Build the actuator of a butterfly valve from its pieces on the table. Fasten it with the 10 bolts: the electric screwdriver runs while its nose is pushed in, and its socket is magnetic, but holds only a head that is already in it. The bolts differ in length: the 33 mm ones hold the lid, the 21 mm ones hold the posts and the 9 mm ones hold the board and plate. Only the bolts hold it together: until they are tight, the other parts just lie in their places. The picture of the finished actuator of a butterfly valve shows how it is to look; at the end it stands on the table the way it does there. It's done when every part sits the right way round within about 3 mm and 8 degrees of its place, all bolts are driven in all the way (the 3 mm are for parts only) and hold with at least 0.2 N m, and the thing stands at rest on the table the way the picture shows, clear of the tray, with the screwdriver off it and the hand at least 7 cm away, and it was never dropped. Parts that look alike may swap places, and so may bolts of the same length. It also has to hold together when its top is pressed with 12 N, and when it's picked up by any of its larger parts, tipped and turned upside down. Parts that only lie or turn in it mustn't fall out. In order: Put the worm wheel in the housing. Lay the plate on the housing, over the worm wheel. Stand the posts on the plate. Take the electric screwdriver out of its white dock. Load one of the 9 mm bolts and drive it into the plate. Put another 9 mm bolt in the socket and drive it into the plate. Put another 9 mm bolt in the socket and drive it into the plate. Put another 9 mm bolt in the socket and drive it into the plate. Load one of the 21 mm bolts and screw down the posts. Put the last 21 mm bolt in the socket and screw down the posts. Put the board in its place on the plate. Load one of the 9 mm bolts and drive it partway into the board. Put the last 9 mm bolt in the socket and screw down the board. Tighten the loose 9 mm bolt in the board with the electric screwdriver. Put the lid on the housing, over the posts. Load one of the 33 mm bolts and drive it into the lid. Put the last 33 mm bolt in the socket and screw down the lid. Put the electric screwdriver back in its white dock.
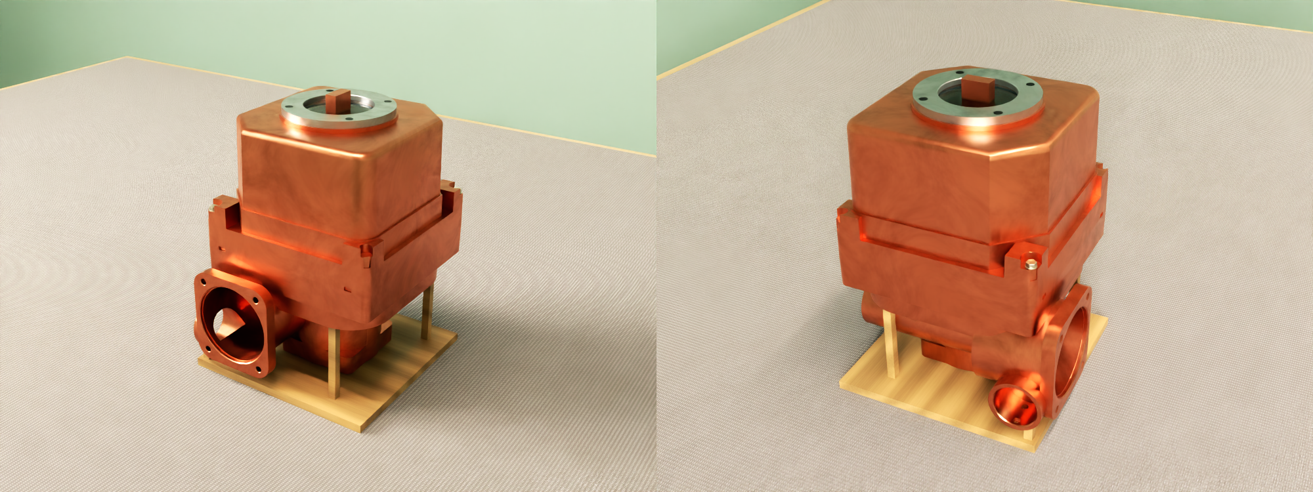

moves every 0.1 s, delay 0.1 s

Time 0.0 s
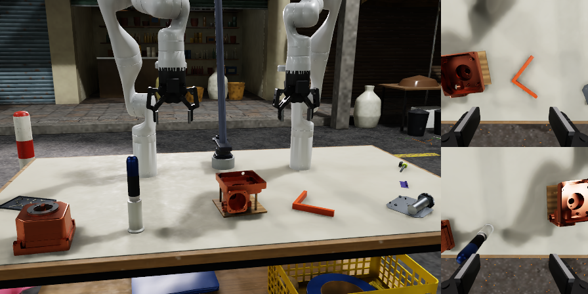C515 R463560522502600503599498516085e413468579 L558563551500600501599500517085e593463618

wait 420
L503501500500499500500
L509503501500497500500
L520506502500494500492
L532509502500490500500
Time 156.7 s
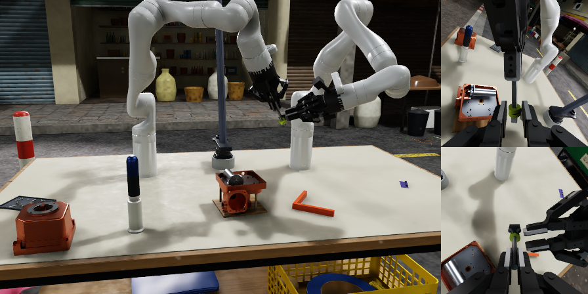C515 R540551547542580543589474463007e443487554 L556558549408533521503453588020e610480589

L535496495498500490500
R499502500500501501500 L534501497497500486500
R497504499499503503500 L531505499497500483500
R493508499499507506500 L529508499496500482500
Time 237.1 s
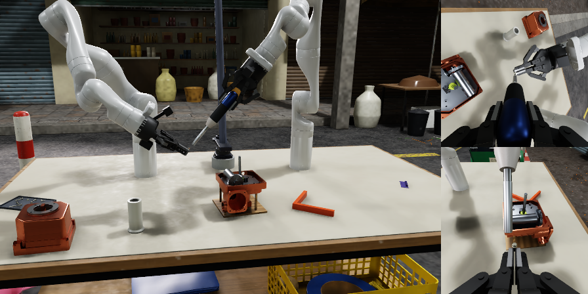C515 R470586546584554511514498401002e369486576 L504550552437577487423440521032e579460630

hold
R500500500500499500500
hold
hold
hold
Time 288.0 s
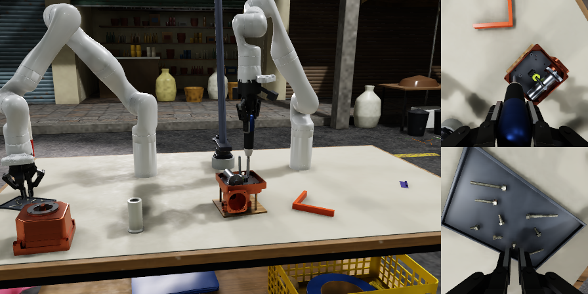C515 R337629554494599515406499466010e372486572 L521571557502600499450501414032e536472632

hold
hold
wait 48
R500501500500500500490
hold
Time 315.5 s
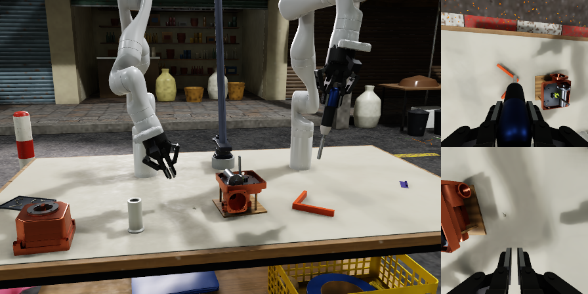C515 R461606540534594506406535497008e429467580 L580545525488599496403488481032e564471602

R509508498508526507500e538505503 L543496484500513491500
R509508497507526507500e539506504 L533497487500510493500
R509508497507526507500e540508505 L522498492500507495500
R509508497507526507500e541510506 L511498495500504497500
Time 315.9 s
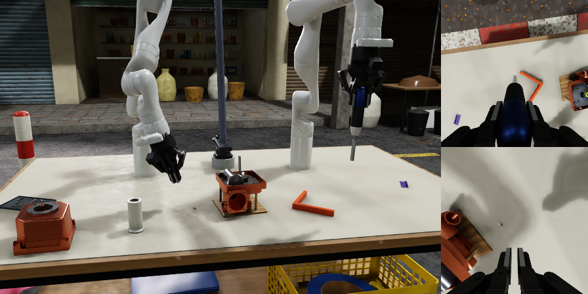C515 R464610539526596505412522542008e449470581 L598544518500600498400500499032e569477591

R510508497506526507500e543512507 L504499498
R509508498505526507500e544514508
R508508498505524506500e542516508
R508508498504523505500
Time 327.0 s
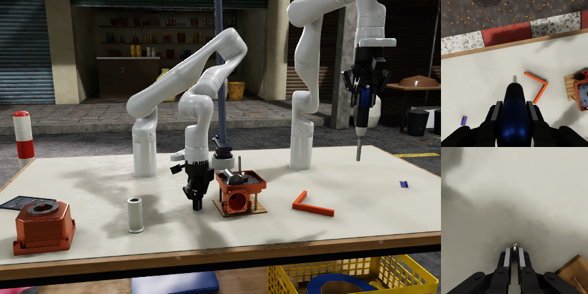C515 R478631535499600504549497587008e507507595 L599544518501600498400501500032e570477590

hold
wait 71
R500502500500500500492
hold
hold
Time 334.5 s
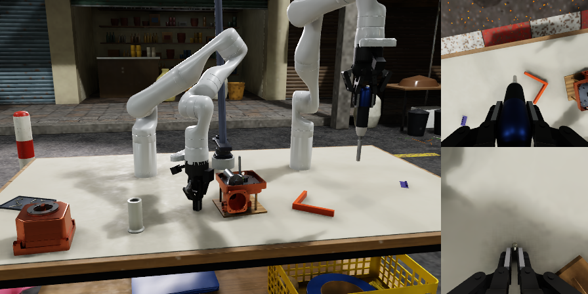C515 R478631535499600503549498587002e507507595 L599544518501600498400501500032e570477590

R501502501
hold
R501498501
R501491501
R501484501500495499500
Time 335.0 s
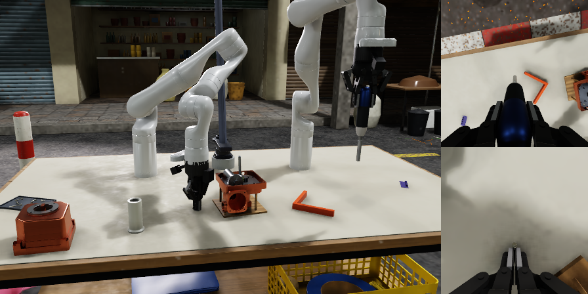C515 R478631535499600504549497587002e507507595 L599544518501600498400501500032e570477590

R499482501500489497500
R498484501500483496500e479474496
R497488501500478494500e467466487
R497490503499475494500e455460482
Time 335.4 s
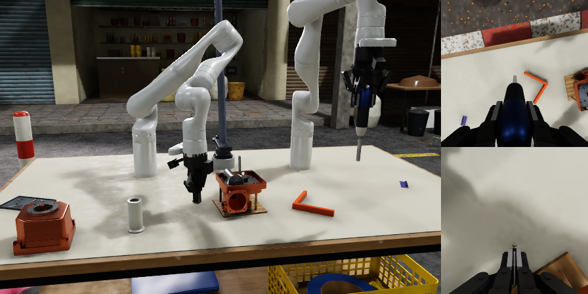C515 R478624535502600503535496594002e501499595 L599544518501600498400501500032e570477590

R496491503498473493500e446459479
R498490502498472492500e443463479
R497489502497472492500e442469479
R498489501496473492500e442473482
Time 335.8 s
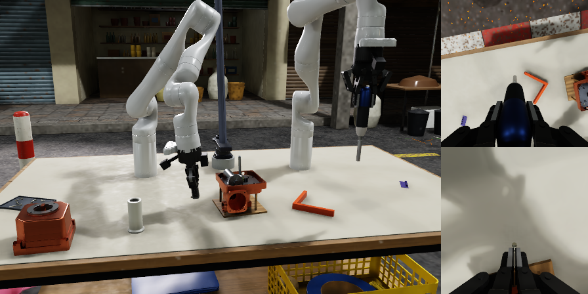C515 R477620536512599505491497599002e474480585 L599544518501600498400501500032e570477590

R498490502496473492500e444479483
R498490503495473492500e446484484
R497490503494473492500e447487486
R497490502494473492500e448490487
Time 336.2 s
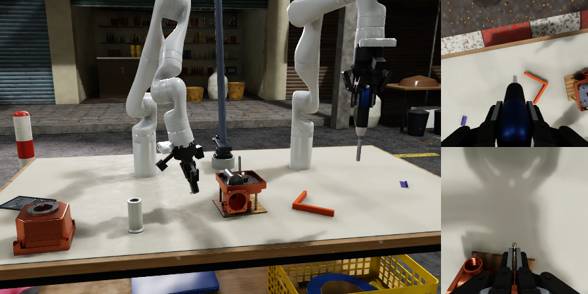C515 R477616536522598504452507587002e451472578 L599544518501600498400501501032e570477590

R497490502493474491500e449494487
R498490502493474491500e449497488
R498491503492474491500e449500488
R497490502491474490500e448502490 L497499501
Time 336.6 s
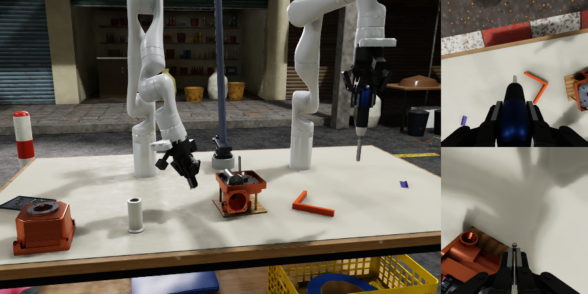C515 R477612537531595504424522561002e430471574 L599544518501600498400501501032e570477590

R497491502491474490500e447505490 L491500503500498501500
R497491502490475490500e445508490 L480500507499496504500
R498491503490475490500e444512490 L469500511499494506500
R498491503489476490500e448513492 L461500514499492508500
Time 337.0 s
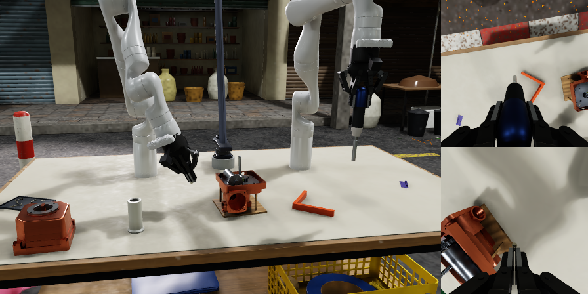C515 R476608538541591504412538529002e414472571 L594544519498600497400498497032e568476593

R498491502488476490500 L455502516500491509500
R497492502488477490500 L453502517500490510500
R497492502487477490500 L451502517500490511500e490489525
R497491502487477490500 L451501517500490511500
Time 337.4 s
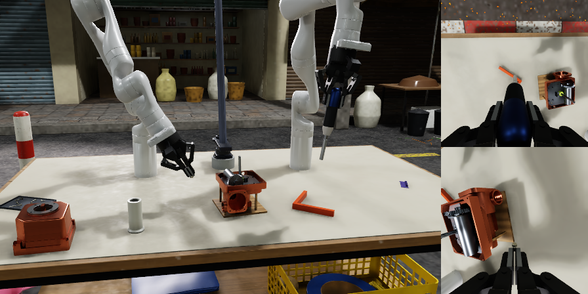C515 R476603539552585505416553484002e391478570 L574546527484599495403483483032e563470606

R497491502486477490500 L451501517501490510500
R497491502485478490500 L451501518501491510500
R497491502484478490500 L451501518502491511500
R497491502484479490500 L451501518502491511500
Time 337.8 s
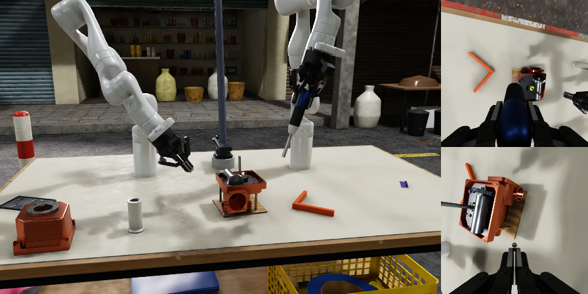C515 R475599541561579506433555451002e380483570 L555547533472596493409471470032e561467614

R497491502483479489500 L451502517502491511500
R498491502483480489500 L451502517502491511500e500494521
R498491503482480490500 L452502518503491511500
R498491503482481490500 L451502518504491511500
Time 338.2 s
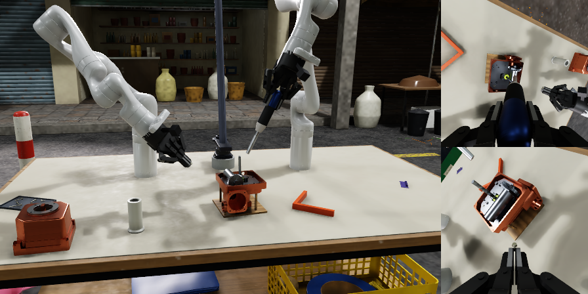C515 R473594542570571507461546420002e364493571 L535548540458590491420458457032e562464624

R498491502481481489500 L451501517504491512500
R497491502481482489500 L453501515503492511500
R497490502481483490500 L457501515503493510500
R497491503483485491500 L466500512503494508500
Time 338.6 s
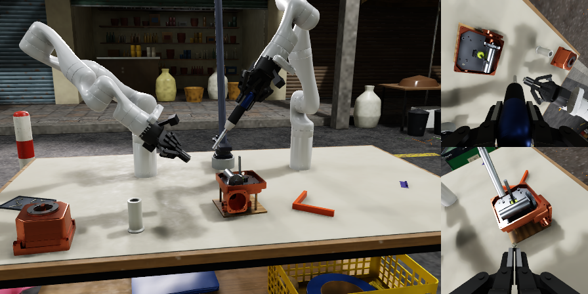C515 R471590544579561509495521402002e348509573 L512549549444582490435449444032e563462631

R498493502485488492500 L477500508502496506500
R499496501489491494500 L488498503e498500504
R500497501493494496500 L496499501500499501500
R500499501497497498500
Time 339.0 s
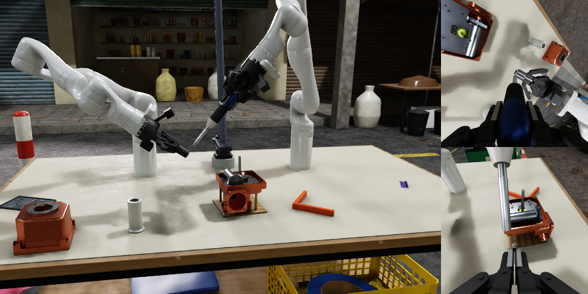C515 R470587546583554511512500401002e341518574 L503550552439579489442446439032e563461633

L501499499500500501500
R500500500
hold
hold
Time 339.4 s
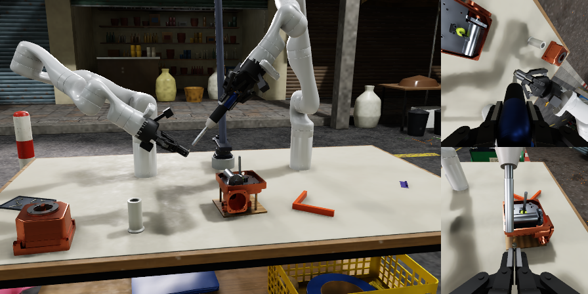C515 R470587546584554511514499401002e341519574 L503550552439578489442446439032e563462633

hold
L500499500
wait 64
R501498501
R502496503
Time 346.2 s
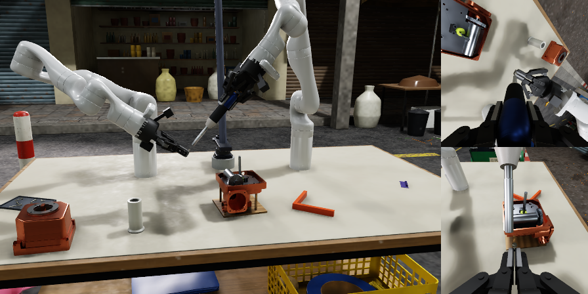C515 R470587546584554511514499401002e341518574 L503550552439578489442446439032e562462633

R503494504
R504494504
R504494503
R503494502
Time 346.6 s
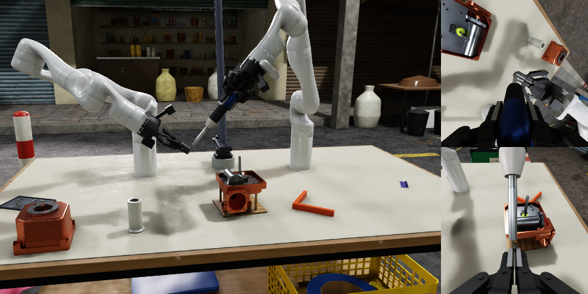C515 R472584547584554511514499401002e342516574 L503550552439578489442446439032e562462633

R503497501
R503500500
R502500501499500503500
R501498500498500509500
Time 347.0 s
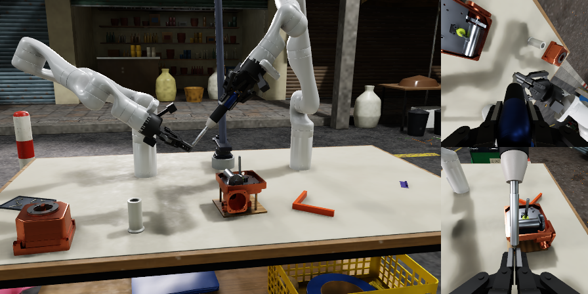C515 R473584548583555511514498401002e343514574 L503550551439578489442446439032e563462633

R500497500498500513500
R500497500498500515500
R500497500498500514500 L499500500496505500500
R500497500498500512500 L499500500488514499500e513498498
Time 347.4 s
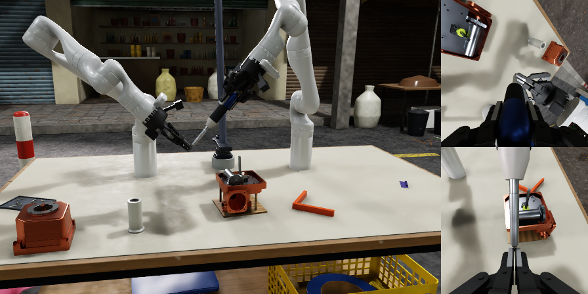C515 R473583548570571509514499401002e358494577 L503550552439579489440445442032e563462633

R500497500498500511500 L499500500482521498500e520497497
R501498501499500507500 L500500500481523498500e520497497
R501499500500500503500 L500500500481523498500e517498497
R501499500 L499500500481522498500e516498498
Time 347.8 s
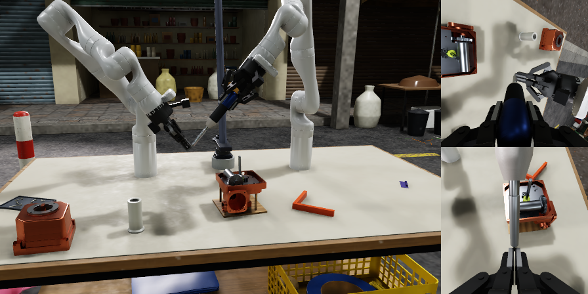C515 R473583548562578508514499401002e366486579 L503550552438578489426438475032e569461632

L499499500481522498500e515498498
L500499499481522498500e514499497
L500499499481522498500e514499496
L500499500481522498500e514499497
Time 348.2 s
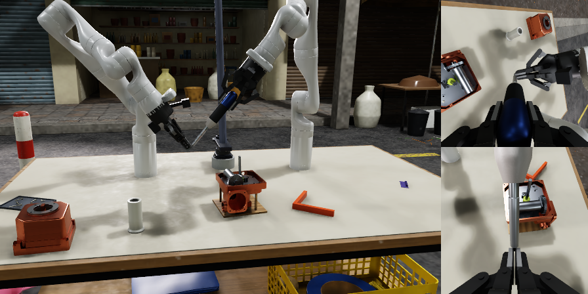C515 R473583548561579508514499401001e366486579 L503550552438577488423441523032e576460630

R501499500 L499499500481522498500e513500497
R501499500 L500499499484518499500
R502498501 L499499499492509500500
hold
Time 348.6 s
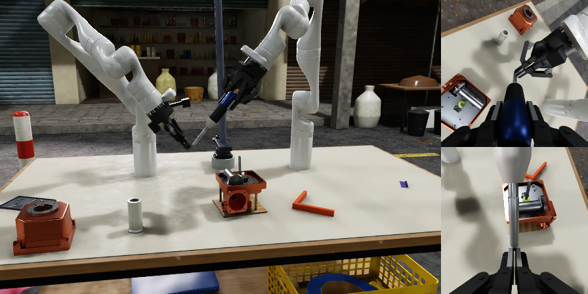C515 R473582548561579508514499401001e366486579 L504550552437577487431451553032e579460629

R501500501
hold
L499500500
hold
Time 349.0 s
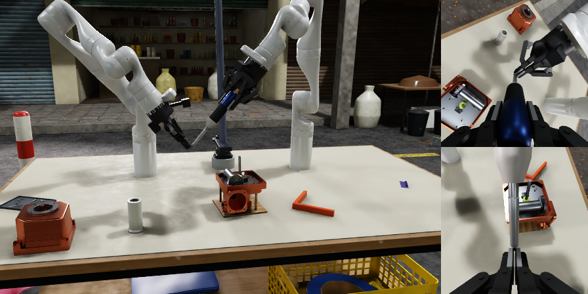C515 R473582548561579508514499401001e366486579 L504550552437577488431452553032e579460629

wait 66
R500501501500500500514
R500501501500500500506
hold
hold
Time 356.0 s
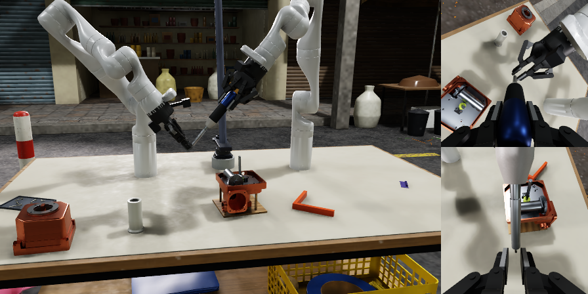C515 R473582548561579508514499401020e366486579 L503550552437576487431451553032e579460629

hold
hold
hold
R496497499
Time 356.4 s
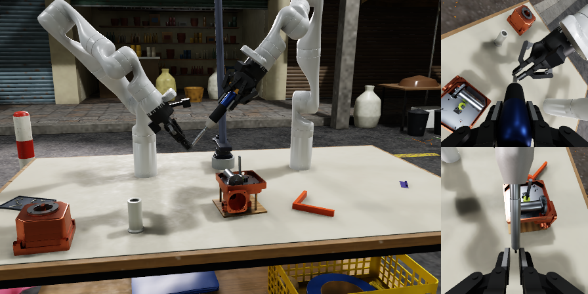C515 R473582548561579508514499401012e366486579 L503550552436576487431451553032e579460629

R491492498
R482485497
R474481497
R462492497500500503500e482503523 L501498499500500499500
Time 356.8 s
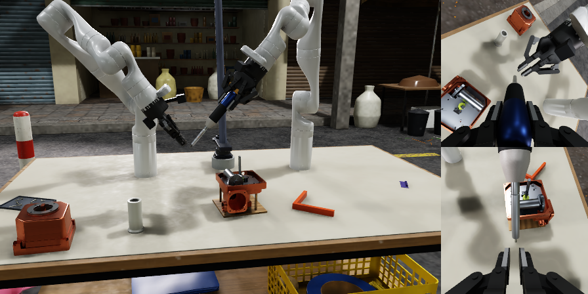C515 R466577547561579507514498401012e362485586 L503550552436576487431451553032e579460629

R454508500499499506503 L503498497500500496500
R450518502499499507500 L507496492501501492500
R449521503499499507500 L510495488502500488500
R449522504499500508494 L514492484503500483500
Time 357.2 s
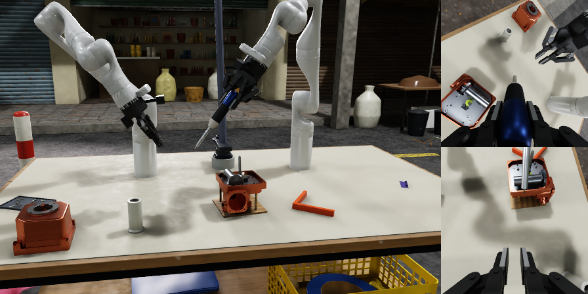C515 R446582547554584506515498401015e355487595 L506549549445583489426458552032e577461626

R449522504499500508500 L517489482503500479500
R451520502499499508500 L520489480503500477500
R455518501499499507505 L519490480503500477500
R457517501499500507500 L518493481504499478500e476517464
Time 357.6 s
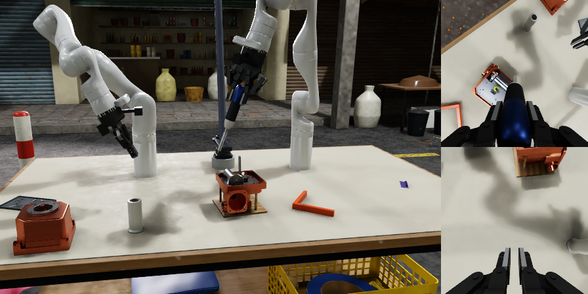C515 R425591549545589505516498401010e351488603 L514544541475597493416482551032e568465616

R454518501499500508500 L517496482503499480500
R450518502499499508500 L515505485503500483500
R448519502498499508500 L508520491502500489500
R447519501498500508500 L504534496
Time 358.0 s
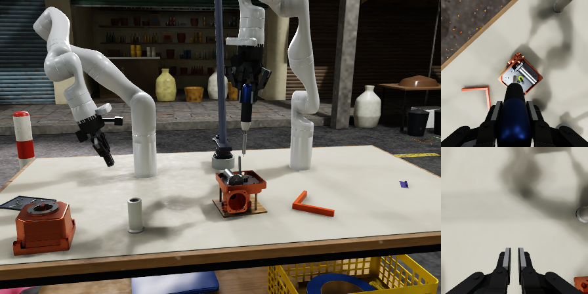C515 R407598549537593504517498401010e349489607 L519545535497600497413499550032e560471606

R447519500499500509500 L501538498
R447520501499500509500 L501534499
R448521503498499508500 L500524500
R446521503498499508500e490510510 L500515501
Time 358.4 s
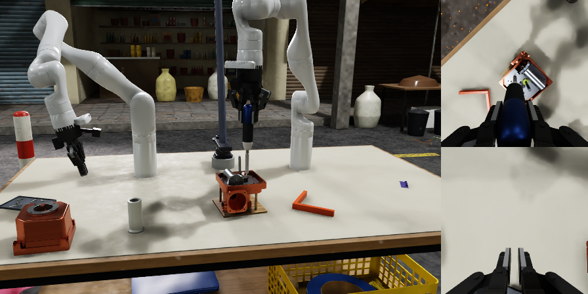C515 R382608550525597502518497402010e345493613 L519561534499600497413501550032e558472603

R447521503499500509500 L500506501
R448521503499500509500
R448521501498499509500
R449521500498499508500e490513504
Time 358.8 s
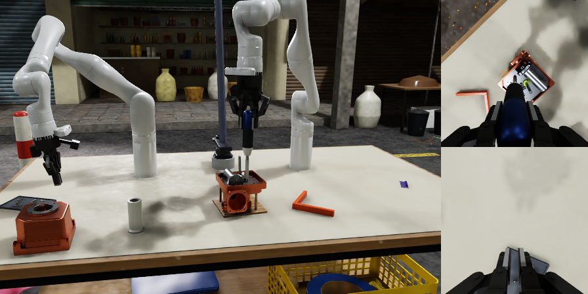C515 R360617552513599500519498402010e341497616 L519563534499600497413501550032e558472603

R451519500498500508500
R457515500499500507500
R469510500499500505500 L500499500500500499500
R482507500499500503500
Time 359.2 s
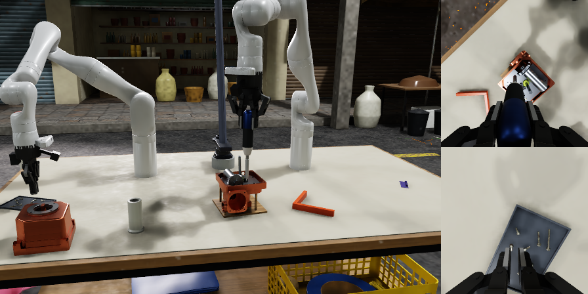C515 R343623552505600499519498402010e338501617 L520563534499600497413501550032e558472603

R493503500
hold
R500499500500500501500
hold
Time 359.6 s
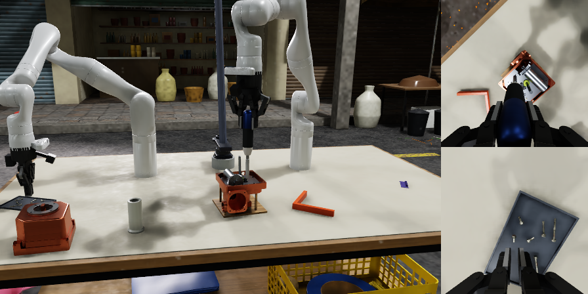C515 R340625552503600498519497402010e337502617 L519563534500600497413502550032e558473603

hold
hold
hold
hold
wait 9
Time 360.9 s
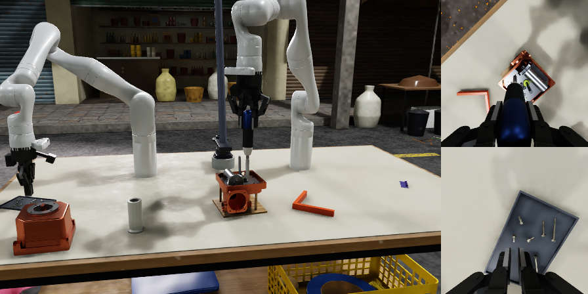C515 R340624552503600498519498402010e337502617 L519563534500600497413501550032e558473603

hold
hold
hold
hold
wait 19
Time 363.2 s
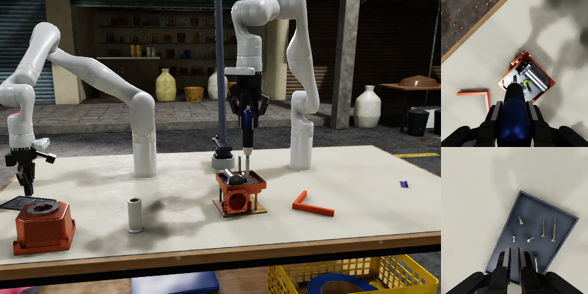C515 R340624552503600498519498402010e337502617 L519563534500600497413501550032e558473603

hold
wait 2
L499501501
L499504501
L499505501
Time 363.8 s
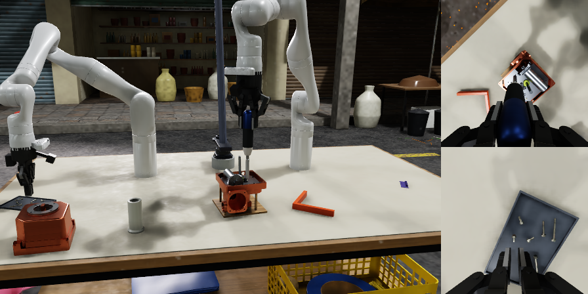C515 R340624552503600498519498402010e337502617 L519564535500600497413501550032e558473603

L499505500
L500505501
L500505501
L500505500
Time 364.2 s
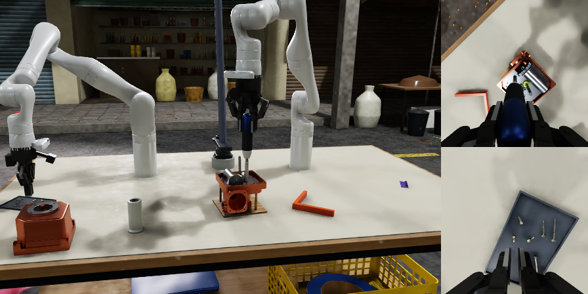C515 R340624552503600498519498402010e337502617 L519566535500600497413502550032e557473603

L500504500
L500505500
L500504500
hold
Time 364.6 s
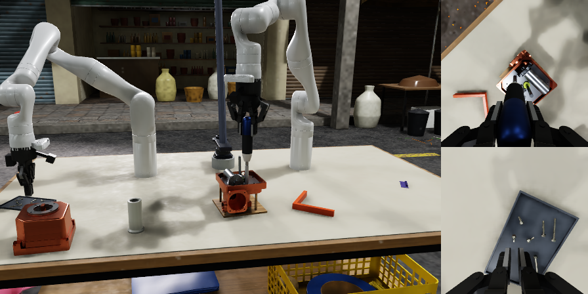C515 R340624552503600498519498402010e337502617 L519569535500600497413502550032e557473603

L500499500
hold
hold
hold
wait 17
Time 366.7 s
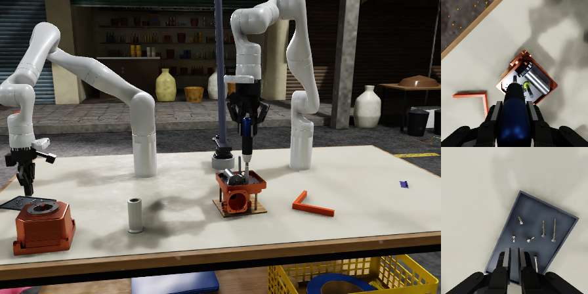C515 R340624552503600498519498402010e337502617 L519569535500600497413502550032e557473602

hold
hold
hold
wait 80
R500504500 L500500501
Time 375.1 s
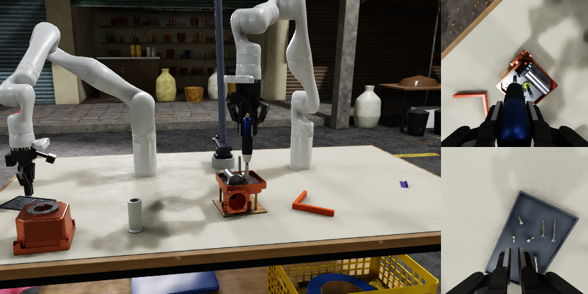C515 R340624552503600498519498402010e337502617 L519569535500600497413502550032e557473602

R501510501 L500503501
R502514501 L500504501
R501514500 L500506500
R501510500 L500506500
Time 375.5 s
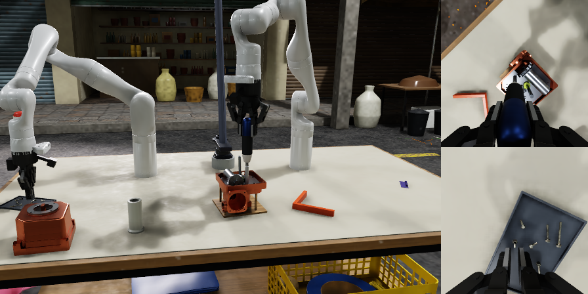C515 R340629552503600498519498402010e336504615 L519569535500600497413502550032e557473603

R501506501
hold
L499505500
hold
